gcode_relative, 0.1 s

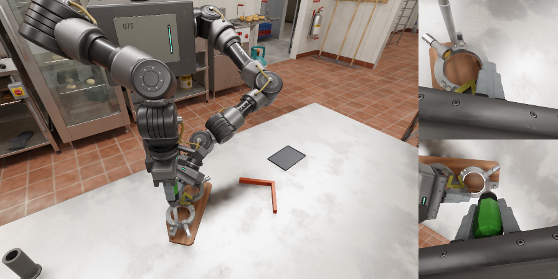R 623 -73 201, 0 0 -100, 94 -33 0, 33. L 547 -67 68, 38 -66 -64, -87 -50 0, 0. Base. Camera 1018 -119 642, -75 29 -59, 38 93 -2

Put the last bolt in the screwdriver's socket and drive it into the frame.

T1 G91 G1 X0.0 Y0.0 Z0.0 A0.0 B0.0 C0.0 S1.2
